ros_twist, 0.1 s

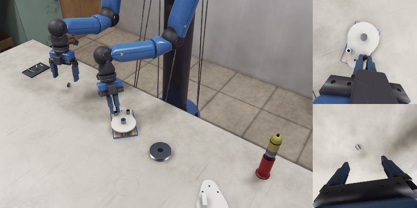R 527 -174 80, 9 4 -100, -34 94 0, 94. L 536 130 48, 19 34 -92, 87 -50 0, 14. Base. Camera 1134 788 818, -61 -46 -65, -60 80 0

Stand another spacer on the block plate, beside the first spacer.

right_twist: {linear: {x: 0.000, y: 0.000, z: 0.000}, angular: {x: 0.00, y: 0.00, z: 0.00}}
right_gripper: {position: 0.094}
left_twist: {linear: {x: 0.000, y: 0.000, z: 0.000}, angular: {x: 0.00, y: 0.00, z: 0.00}}
left_gripper: {position: 0.029}
cmd_vel: {linear: {x: 0.000, y: 0.000}, angular: {z: 0.00}}
